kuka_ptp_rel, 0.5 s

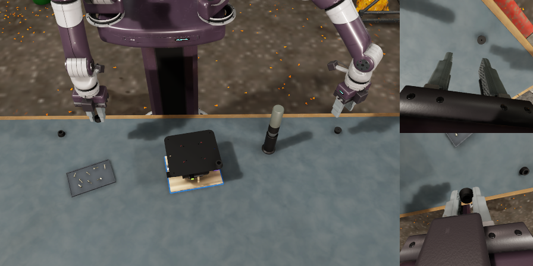R joints 2 27 24 114 -3 15 3, 382 -204 166, 0 -1 -100, -6 -100 1, 23. L joints 53 53 16 65 0 47 -24, 366 591 162, -1 -1 -100, -48 88 0, 46. Torso joints 764. Base. Camera 1145 117 1101, -59 1 -81, 2 100 -1

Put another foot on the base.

R: PTP_REL {A1 -17.71, A2 3.20, A3 -1.67, A4 -5.57, A5 0.27, A6 4.13, A7 9.11}
R: GRIP(20.1)
L: PTP_REL {A1 3.40, A2 16.31, A3 -2.49, A4 -12.57, A5 0.12, A6 -1.11, A7 1.30}
